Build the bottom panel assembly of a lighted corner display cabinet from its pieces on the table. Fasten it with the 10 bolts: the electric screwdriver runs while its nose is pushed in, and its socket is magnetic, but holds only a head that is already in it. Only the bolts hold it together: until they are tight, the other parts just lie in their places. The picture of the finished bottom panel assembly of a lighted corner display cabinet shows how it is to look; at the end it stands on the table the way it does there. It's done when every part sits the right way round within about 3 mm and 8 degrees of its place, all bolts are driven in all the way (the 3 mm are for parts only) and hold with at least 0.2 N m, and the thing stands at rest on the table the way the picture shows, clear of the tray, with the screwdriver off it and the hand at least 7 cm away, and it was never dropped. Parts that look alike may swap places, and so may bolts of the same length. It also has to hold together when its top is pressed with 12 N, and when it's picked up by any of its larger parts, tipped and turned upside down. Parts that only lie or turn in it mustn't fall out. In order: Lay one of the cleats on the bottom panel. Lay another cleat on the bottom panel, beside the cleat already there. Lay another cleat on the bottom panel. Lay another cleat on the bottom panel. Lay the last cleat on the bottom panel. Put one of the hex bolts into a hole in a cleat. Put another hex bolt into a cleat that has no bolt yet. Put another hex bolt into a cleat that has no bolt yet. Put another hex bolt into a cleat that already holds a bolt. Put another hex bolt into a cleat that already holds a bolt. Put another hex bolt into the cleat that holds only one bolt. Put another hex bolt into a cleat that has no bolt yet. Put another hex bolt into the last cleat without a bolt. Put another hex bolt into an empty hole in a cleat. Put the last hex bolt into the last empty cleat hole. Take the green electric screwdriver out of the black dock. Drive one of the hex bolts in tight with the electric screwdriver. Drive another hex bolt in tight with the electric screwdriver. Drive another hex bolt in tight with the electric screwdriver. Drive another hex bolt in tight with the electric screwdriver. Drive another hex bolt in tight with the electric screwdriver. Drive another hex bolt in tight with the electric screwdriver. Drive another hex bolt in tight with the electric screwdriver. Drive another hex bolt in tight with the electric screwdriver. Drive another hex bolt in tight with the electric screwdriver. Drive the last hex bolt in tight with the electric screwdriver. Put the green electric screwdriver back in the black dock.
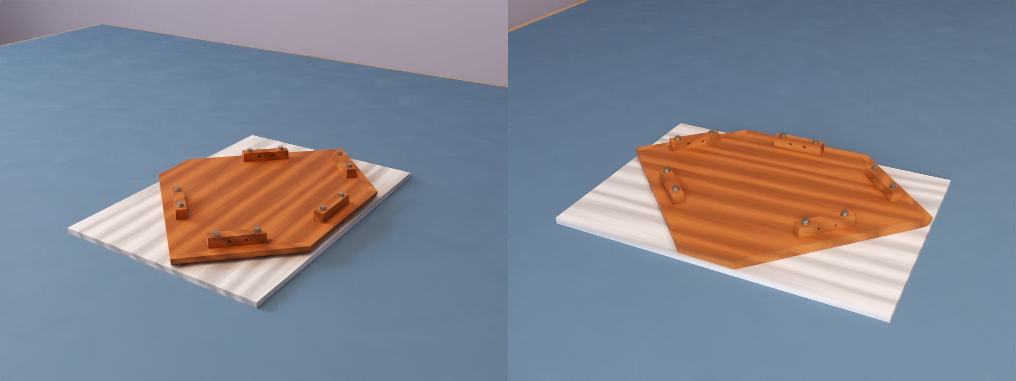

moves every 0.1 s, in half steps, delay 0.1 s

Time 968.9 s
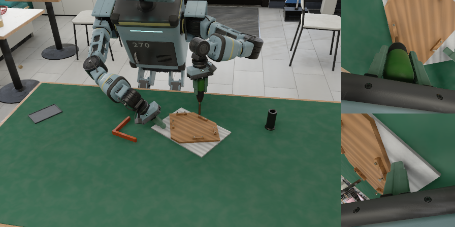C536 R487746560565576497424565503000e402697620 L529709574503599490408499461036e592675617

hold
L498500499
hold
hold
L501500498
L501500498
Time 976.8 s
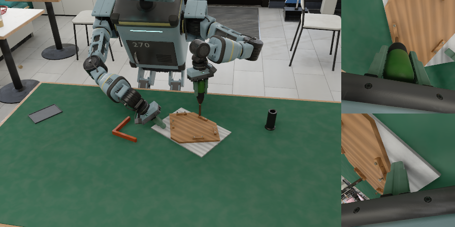C536 R487746560565576497424565503000e402697620 L530711574503599490408499461036e592677618

L500510500
hold
hold
hold
L501510498
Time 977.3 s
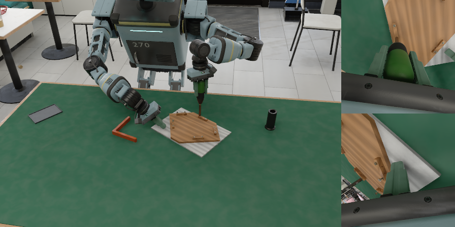C536 R487746560565576497424565503000e402697620 L530712574503599490408499461036e592677618

hold
hold
hold
L500510500
hold
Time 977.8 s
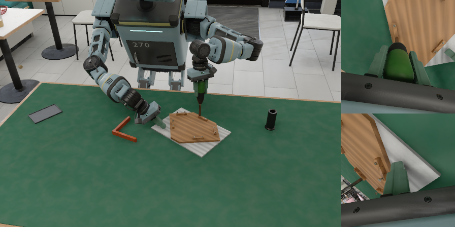C536 R487746560565576497424565503000e402697620 L530712574503599490408499461036e592677618

L500512500
hold
hold
L501510498
hold
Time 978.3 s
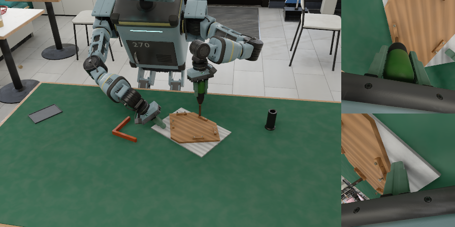C536 R487746560565576497424565503000e402697620 L530712574503599490408499461036e592677618

hold
L499510498
hold
hold
L500510500
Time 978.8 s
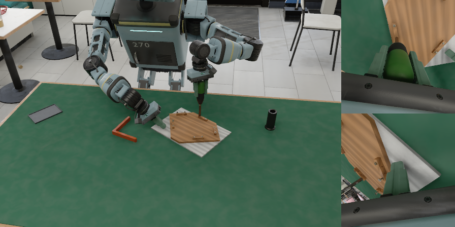C536 R487746560565576497424565503000e402697620 L530712574503599490408499460036e592677618

hold
hold
L501510498
hold
hold
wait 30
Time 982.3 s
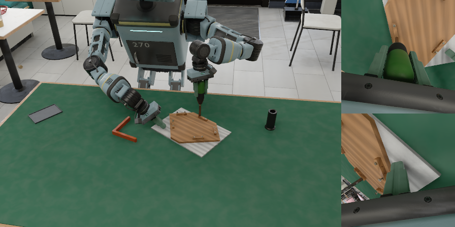C536 R487746560565576497424565503000e402697620 L530712574503599490408499461036e592677618

hold
hold
hold
hold
hold
